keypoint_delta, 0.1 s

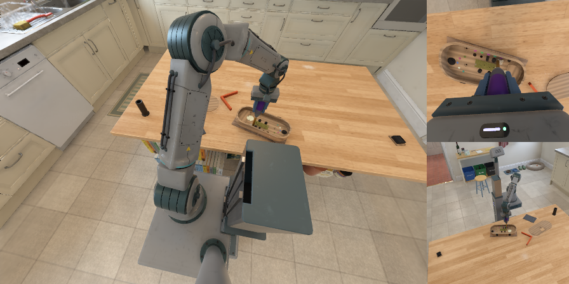R 226 516 510, 0 100 0, -99 0 16, 34. Base. Head -80 58. Camera 667, 0 85 53, 100 0 0

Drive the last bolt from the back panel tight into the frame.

R499503500490500502510500499 B500500500 E501500
